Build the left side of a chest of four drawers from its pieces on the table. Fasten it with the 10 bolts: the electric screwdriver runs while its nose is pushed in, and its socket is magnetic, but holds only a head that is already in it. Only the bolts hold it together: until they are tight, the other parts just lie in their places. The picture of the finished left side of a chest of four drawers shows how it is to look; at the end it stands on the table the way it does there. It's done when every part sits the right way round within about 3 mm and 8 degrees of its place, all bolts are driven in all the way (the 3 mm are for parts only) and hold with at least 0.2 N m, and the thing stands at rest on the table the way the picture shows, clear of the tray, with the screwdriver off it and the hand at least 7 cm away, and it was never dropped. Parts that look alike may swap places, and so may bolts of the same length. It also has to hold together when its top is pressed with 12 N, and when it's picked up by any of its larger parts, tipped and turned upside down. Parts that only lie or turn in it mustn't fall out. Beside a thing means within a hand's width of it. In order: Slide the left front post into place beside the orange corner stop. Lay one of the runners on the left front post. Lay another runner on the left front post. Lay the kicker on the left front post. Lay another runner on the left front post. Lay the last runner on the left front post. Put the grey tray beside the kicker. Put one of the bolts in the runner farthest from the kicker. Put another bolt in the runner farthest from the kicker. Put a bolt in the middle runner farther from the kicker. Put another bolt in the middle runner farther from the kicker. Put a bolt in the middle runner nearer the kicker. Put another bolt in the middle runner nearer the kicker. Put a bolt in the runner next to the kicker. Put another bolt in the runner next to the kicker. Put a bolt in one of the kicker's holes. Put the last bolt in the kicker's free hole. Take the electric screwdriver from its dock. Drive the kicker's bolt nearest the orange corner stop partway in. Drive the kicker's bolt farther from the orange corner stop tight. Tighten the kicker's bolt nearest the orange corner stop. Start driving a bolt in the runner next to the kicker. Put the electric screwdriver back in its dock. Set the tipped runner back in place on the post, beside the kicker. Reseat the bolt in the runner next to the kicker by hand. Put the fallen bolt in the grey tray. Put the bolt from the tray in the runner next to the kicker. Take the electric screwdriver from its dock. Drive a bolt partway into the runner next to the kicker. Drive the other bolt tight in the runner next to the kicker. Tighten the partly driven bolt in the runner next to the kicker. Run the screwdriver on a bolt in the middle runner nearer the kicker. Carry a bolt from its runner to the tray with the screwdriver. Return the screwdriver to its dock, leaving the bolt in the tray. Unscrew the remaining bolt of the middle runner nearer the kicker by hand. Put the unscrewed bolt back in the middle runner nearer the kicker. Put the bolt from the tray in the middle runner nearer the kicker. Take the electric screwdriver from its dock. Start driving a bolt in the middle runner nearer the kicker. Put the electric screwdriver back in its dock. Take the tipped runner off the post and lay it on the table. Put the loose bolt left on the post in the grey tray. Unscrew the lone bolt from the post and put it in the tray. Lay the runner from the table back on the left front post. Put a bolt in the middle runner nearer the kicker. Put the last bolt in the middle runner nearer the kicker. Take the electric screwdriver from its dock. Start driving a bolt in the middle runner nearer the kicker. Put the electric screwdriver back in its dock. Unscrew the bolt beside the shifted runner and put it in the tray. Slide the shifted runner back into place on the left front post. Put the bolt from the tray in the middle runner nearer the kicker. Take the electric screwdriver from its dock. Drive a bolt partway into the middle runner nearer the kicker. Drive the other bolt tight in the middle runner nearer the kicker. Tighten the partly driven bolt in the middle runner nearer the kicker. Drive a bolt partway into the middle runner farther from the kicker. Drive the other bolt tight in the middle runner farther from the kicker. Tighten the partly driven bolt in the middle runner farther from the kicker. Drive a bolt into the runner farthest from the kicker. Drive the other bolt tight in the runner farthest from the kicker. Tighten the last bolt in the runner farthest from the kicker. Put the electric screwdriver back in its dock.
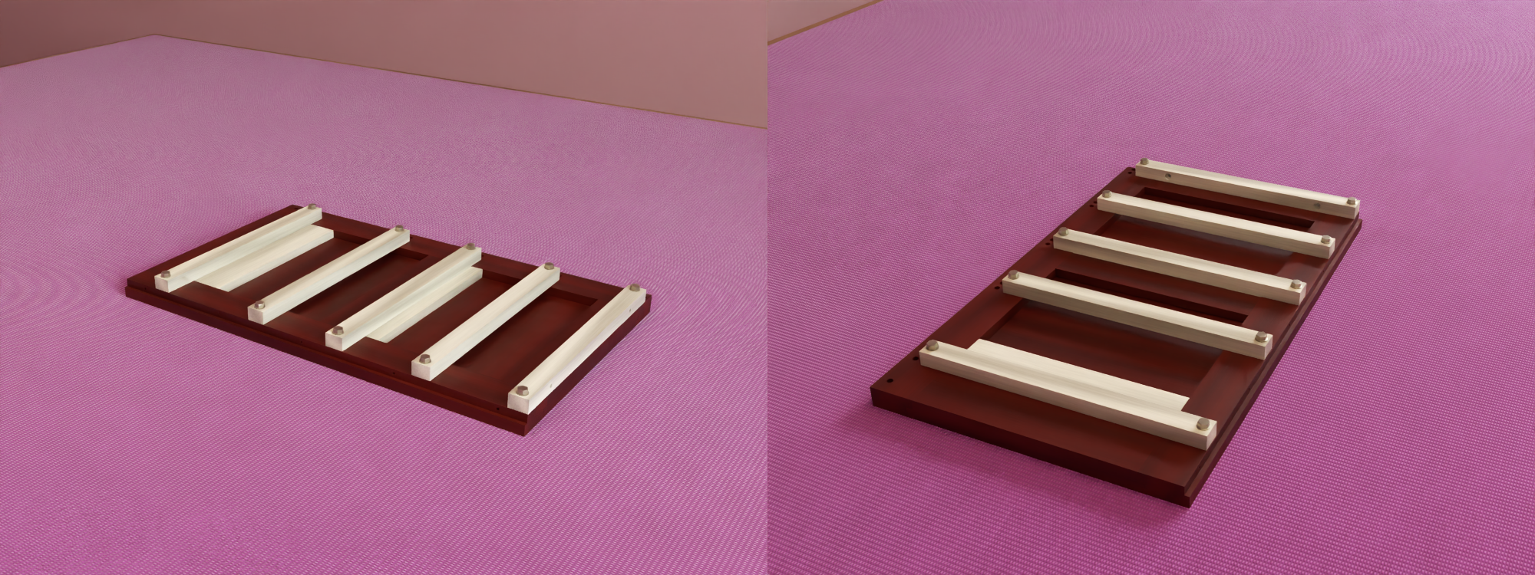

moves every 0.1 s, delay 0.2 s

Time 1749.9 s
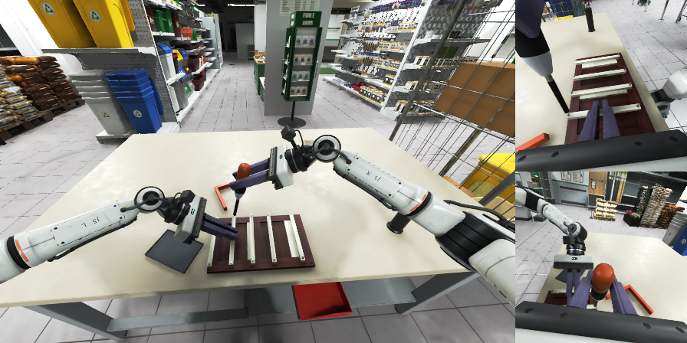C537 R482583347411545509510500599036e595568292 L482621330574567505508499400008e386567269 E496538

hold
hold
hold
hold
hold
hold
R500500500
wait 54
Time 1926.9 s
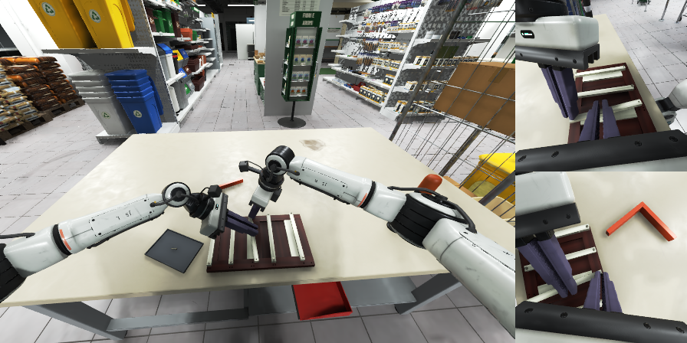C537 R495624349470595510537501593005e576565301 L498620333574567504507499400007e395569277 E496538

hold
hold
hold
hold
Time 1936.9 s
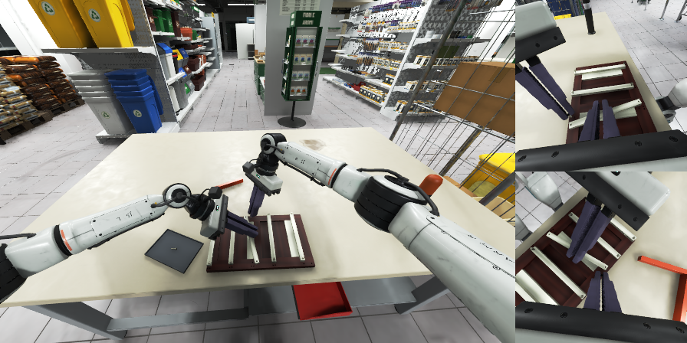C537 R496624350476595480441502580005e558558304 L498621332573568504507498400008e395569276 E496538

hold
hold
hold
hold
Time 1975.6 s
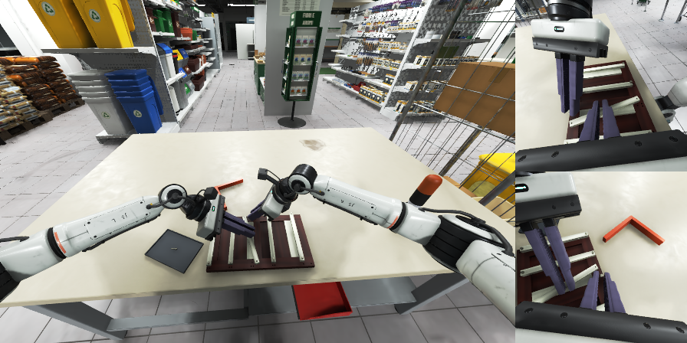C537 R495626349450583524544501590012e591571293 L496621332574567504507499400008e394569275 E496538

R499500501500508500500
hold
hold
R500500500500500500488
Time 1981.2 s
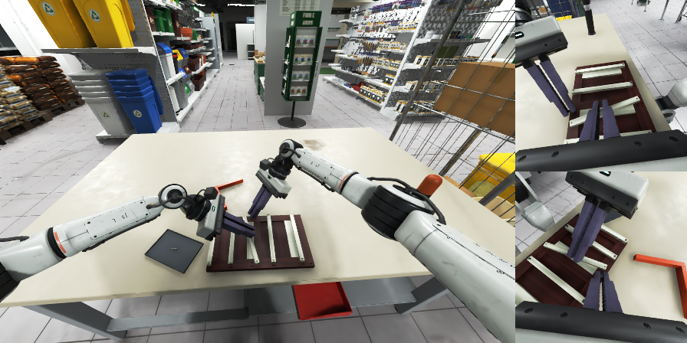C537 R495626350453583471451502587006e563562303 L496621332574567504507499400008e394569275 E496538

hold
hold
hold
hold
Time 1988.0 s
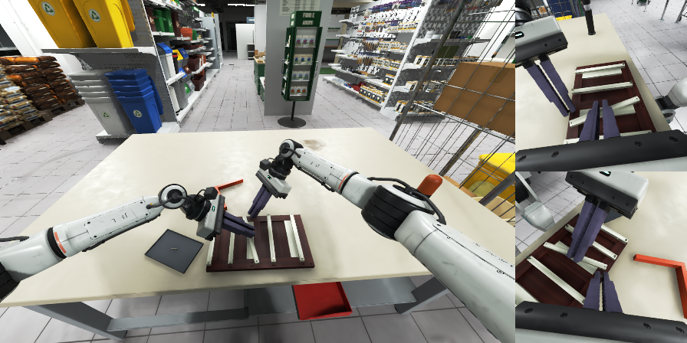C537 R495626350453583472451502587006e563562303 L496621332574567504507499400008e394569275 E496538

hold
hold
hold
hold
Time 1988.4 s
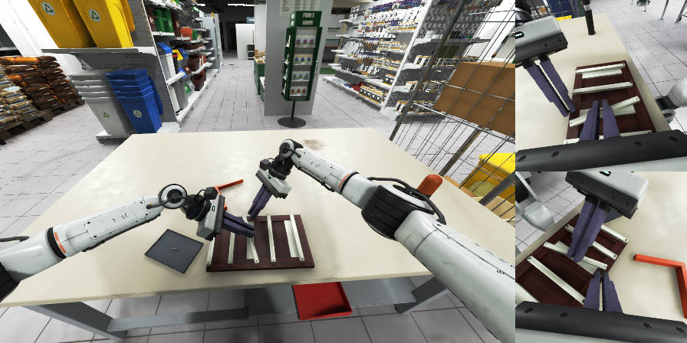C537 R495626350453583472451502587006e563562303 L496621332574567504507499400008e394569275 E496538

hold
hold
hold
R500501500500500500515
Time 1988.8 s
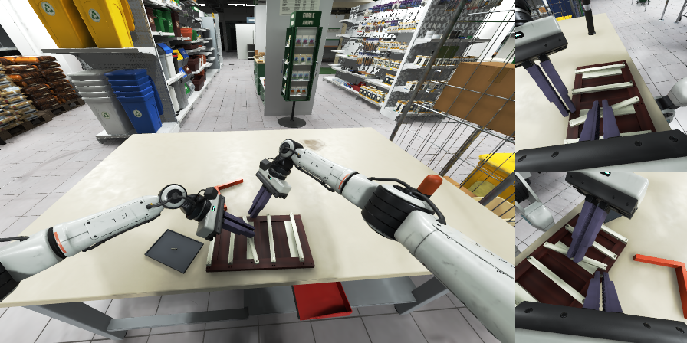C537 R495626350453583472451502587006e563562303 L496621332574567504507499400008e394569275 E496538

R501502500500500500506
hold
hold
hold
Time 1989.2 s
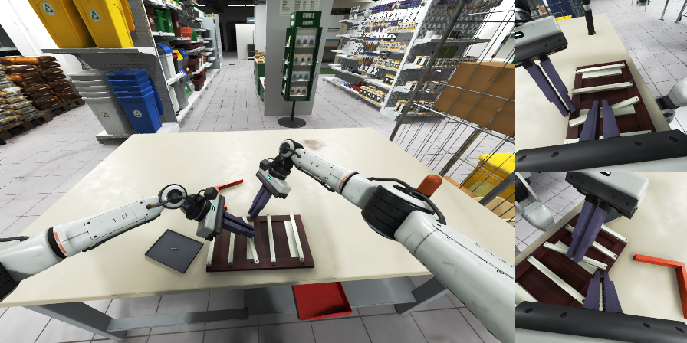C537 R495626350453583472451501587006e563562303 L496621332574567504507499400008e394569275 E496538

hold
hold
R500500501500504500500
R500500501500511500500
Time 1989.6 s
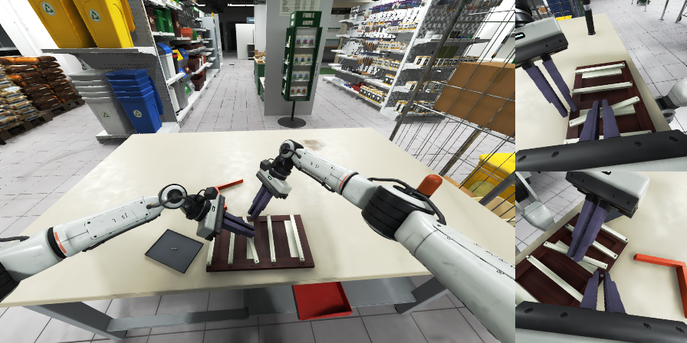C537 R496626350453583472451502587012e563562303 L496621332574567504507499400008e394569275 E496538

R500500500500516500500
R500500500500517500500
R500500500500517500500
R500500500500517500500
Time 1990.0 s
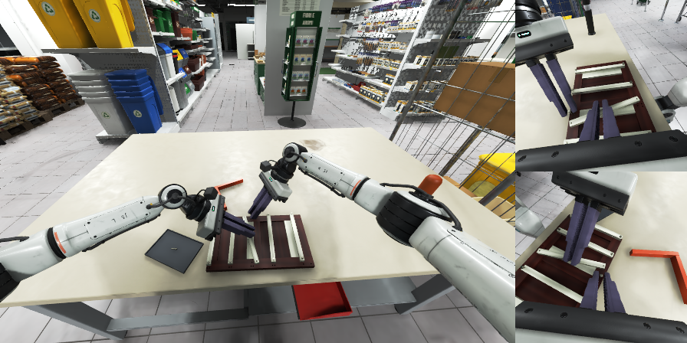C537 R495626350449584480466501594012e571565302 L496621332574567504507499400008e394569275 E496538

R500501500500517500500
R500500500500516501500
R500500500500516501500
R500501500500517500500
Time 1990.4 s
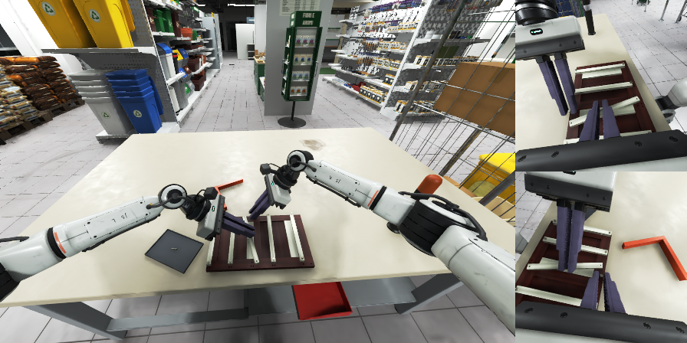C537 R495626350446584495492501600012e581567298 L496621332574567504507499400008e394569275 E496538

R500500500499517500500
R500500500499517500500
R500500500500517501500
R500500500500516501500
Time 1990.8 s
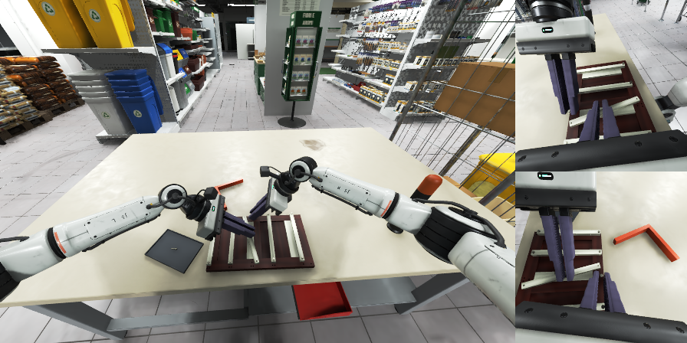C537 R495626349446584508517501599012e587569295 L496621332574567504507499400008e394569275 E496538

R500500500500516500500
R500501500500517500500
R500501500500517500500
R500501500500517500500
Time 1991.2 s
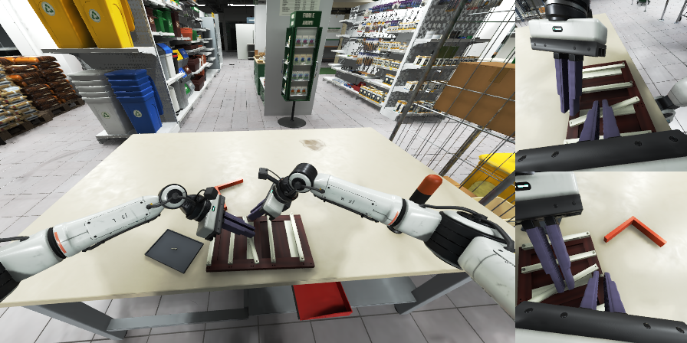C537 R495626349449583522541501591012e591569293 L496621332574567504507499400008e394569275 E496538

R499500500499512500500
R499500500499506500500
R500500501
hold
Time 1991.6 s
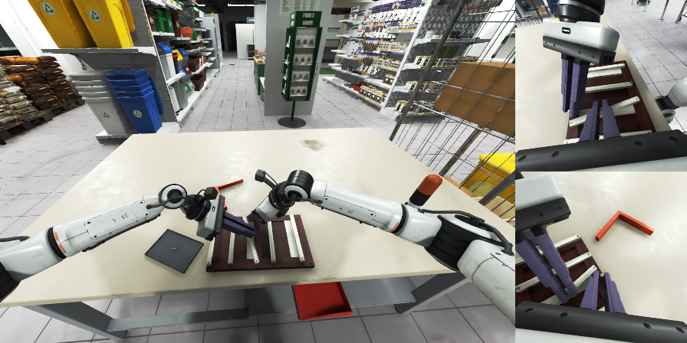C537 R495626349455583532559502581012e591571293 L496621332574567504507499400008e394569275 E496538

R500501500500499500488
hold
hold
hold
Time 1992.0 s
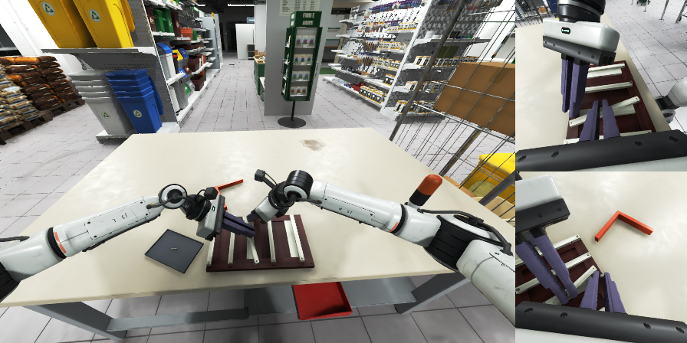C537 R495626349455583532559501581012e591571293 L496621332574567504507499400008e394569275 E496538

hold
R500500500500500500500
hold
R500500500500495500500
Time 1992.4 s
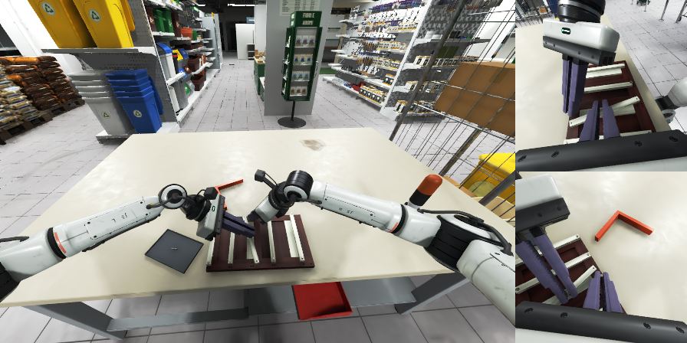C537 R495626349455583532559501581006e591571293 L496621332574567504507499400008e394569275 E496538

R500500500500488500500
R500500501500483500500
R500499501500481500500
R500499500500481500500
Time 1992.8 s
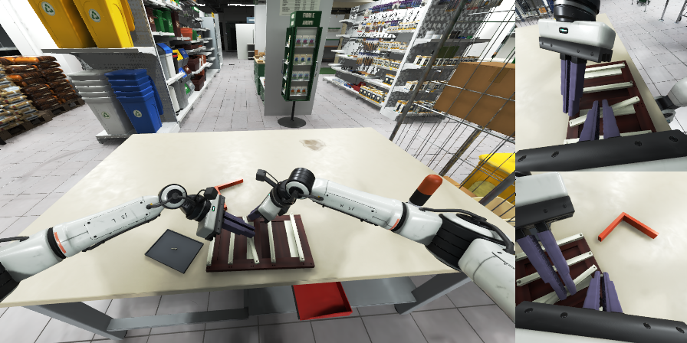C537 R495626349451583526549501587006e591570293 L496621332574567504507499400008e394569275 E496538

R500499500500482500500
R500499500500482500500
R500499500501481500500
R500499501501481500500
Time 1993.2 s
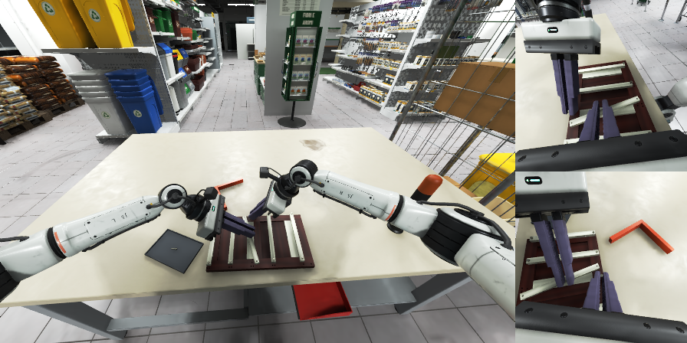C537 R495626349446583511523502597006e590569294 L496621332574567504507499400008e394569275 E496538

R500499501501482500500
R500499501501482500500
R500499501501482500500
R500499501501482500500
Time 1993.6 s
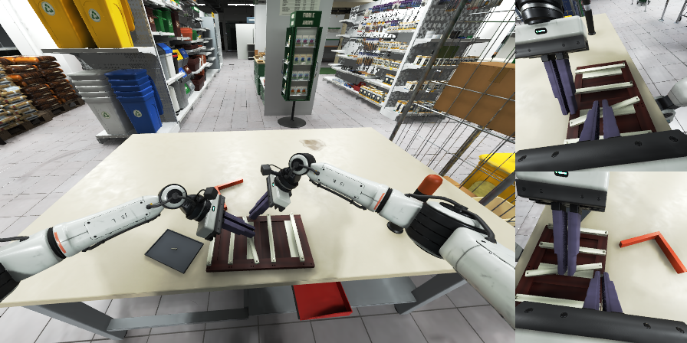C537 R495626349445583495494502600006e584568297 L496621332574567504507499400008e394569275 E496538

R500499501501482500500
R500499501500481500500
R500499501500481500500
R500499501501487500500
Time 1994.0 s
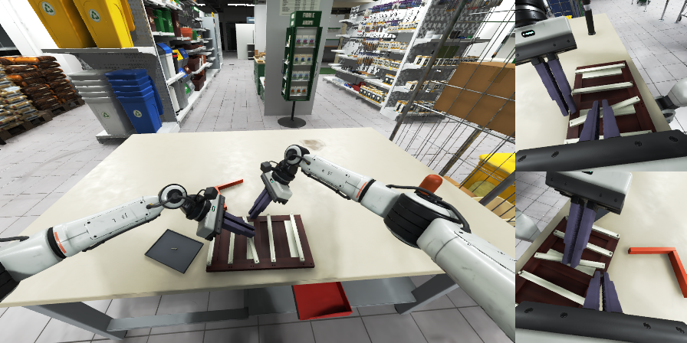C537 R495626350448583480467502594006e574565301 L496621332574567504507499400008e394569275 E496538

R500498501
hold
R500498501500500501500
hold
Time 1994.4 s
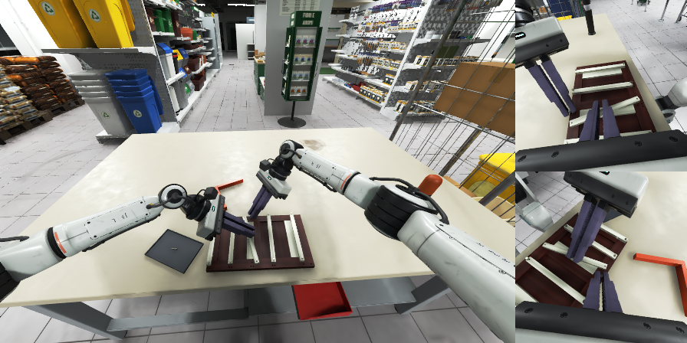C537 R495626350452584473452502588006e564562303 L496621332574567504507499400008e394569275 E496538

hold
hold
hold
hold
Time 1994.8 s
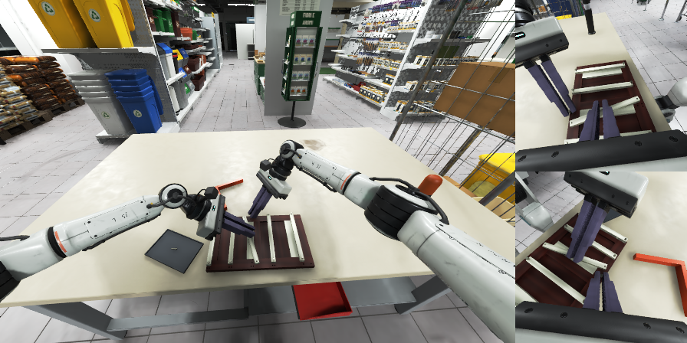C537 R495626350452583472452502588006e564562303 L496621332574567504507499400008e394569275 E496538

hold
hold
R501499500500500500500
hold
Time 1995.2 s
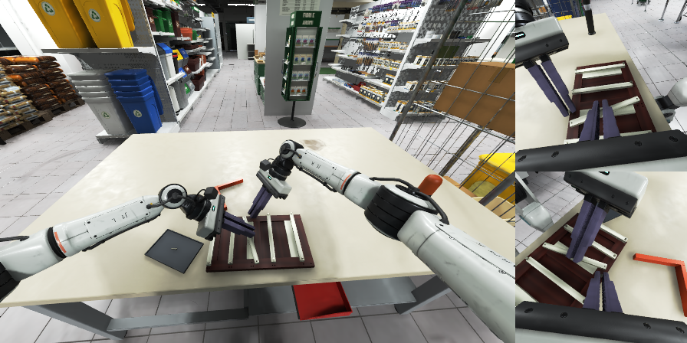C537 R495626350452583473452501588006e564562303 L496621332574567504507499400008e394569275 E496538

hold
hold
hold
hold
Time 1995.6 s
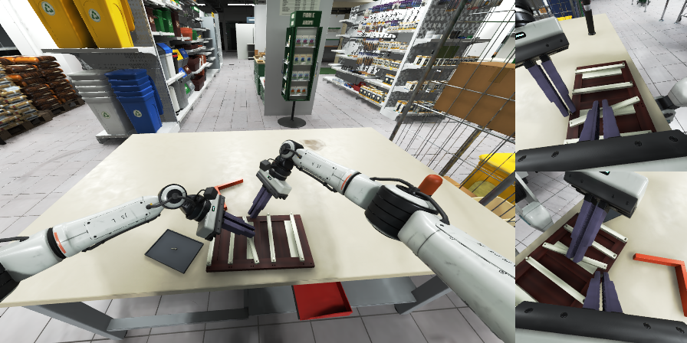C537 R495626350452584473452501588006e565562303 L496621332574567504507499400008e394569275 E496538

hold
hold
hold
hold
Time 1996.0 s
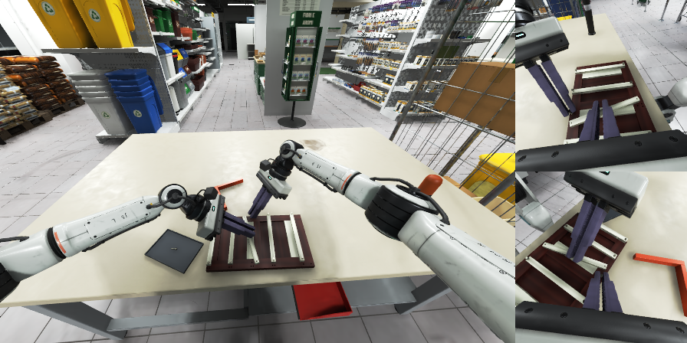C537 R495626350452584473452501588006e565562303 L496621332574567504507499400008e394569275 E496538

hold
hold
hold
hold
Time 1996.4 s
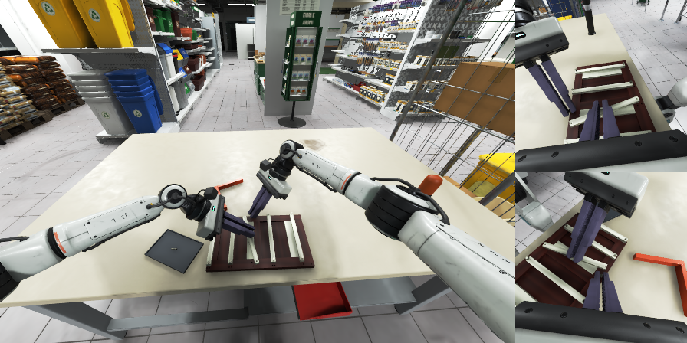C537 R495626350452584473452501588006e565562303 L496621332574567504507499400008e394569275 E496538

hold
hold
hold
hold
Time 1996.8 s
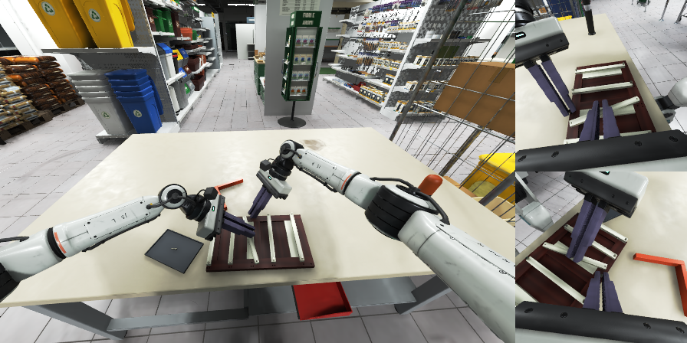C537 R495626350452584473452501588006e565562303 L496621332574567504507499400008e394569275 E496538

hold
hold
hold
hold
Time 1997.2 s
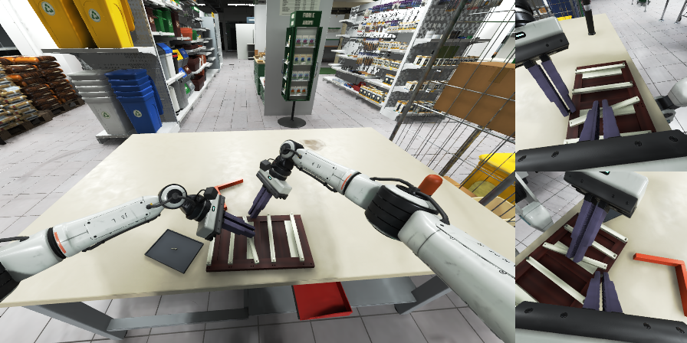C537 R495626350452584473452501588006e565562303 L496621332574567504507499400008e394569275 E496538

hold
hold
hold
hold
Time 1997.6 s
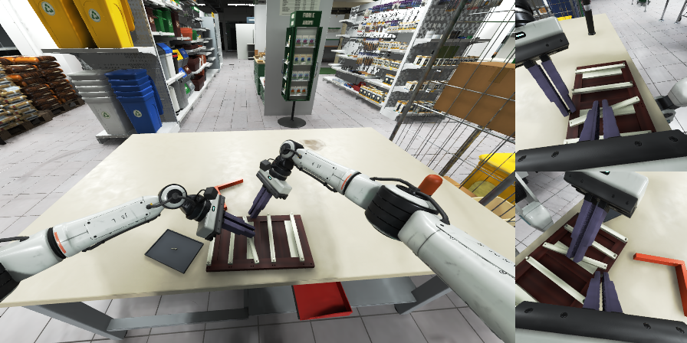C537 R496626350452584473452501588006e565562303 L496621332574567504507499400008e394569275 E496538

hold
hold
R500500501
R500501501500500500514
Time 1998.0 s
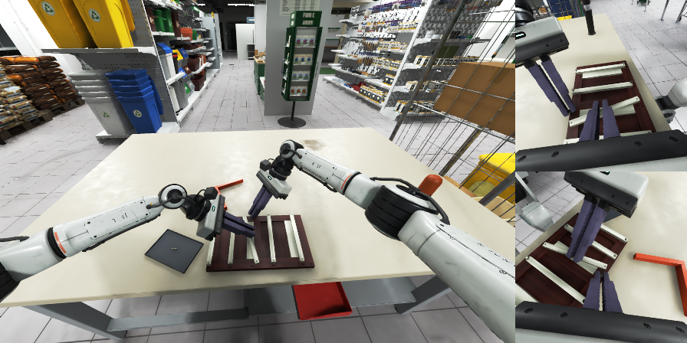C537 R496626350452584473452501588006e565562303 L496621332574567504507499400008e394569275 E496538

R500501501500500500506
hold
hold
R500501500
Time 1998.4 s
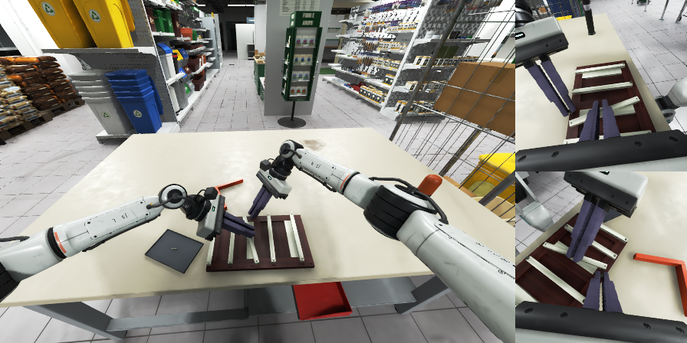C537 R495626350452583472452502588006e564562303 L496621332574567504507499400008e394569275 E496538

hold
R500501500500502500500
R500501500500509500500
R500500500500516500500
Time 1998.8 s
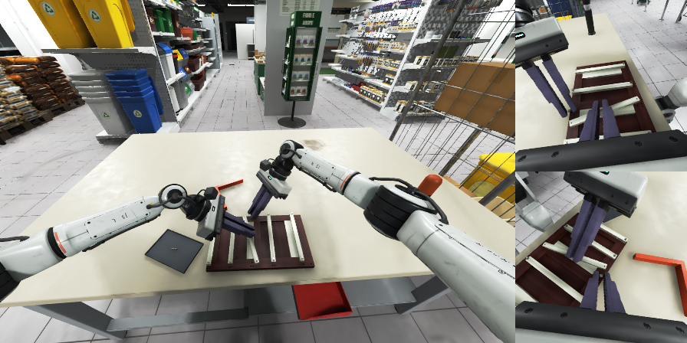C537 R495626350452583473452501588012e564562303 L496621332574567504507499400008e394569275 E496538

R501500500500519500500
R500500500500519501500
R500500499500518501500
R500500500500518500500
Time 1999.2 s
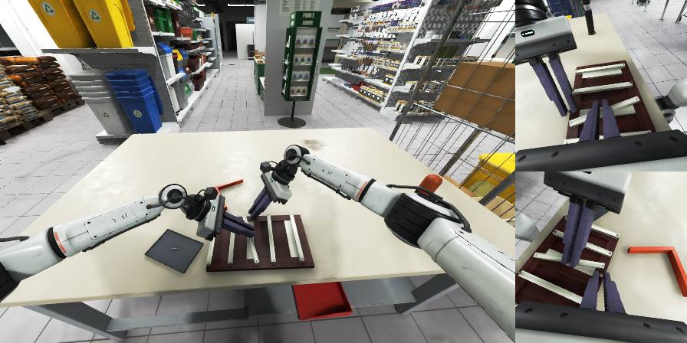C537 R495626350447584485474501597012e574565301 L496621332574567504507499400008e394569275 E496538

R500501500499519500500
R500500500499519501500
R501500500500519500500
R500500500500518500500
